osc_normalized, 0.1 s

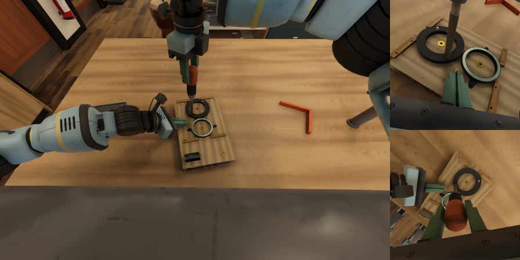R 544 19 231, -1 1 -100, 86 -51 -2, 37. L 497 49 49, 40 -68 -61, -86 -51 0, 2. Base. Camera 195 1 496, 51 1 -86, 1 -100 0

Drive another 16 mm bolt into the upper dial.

[0.000, 0.000, 0.000, 0.000, 0.000, 0.000, 1.00, 0.000, 0.000, 0.000, 0.000, 0.000, 0.000, 1.00, 0.000, 0.000, 0.000]
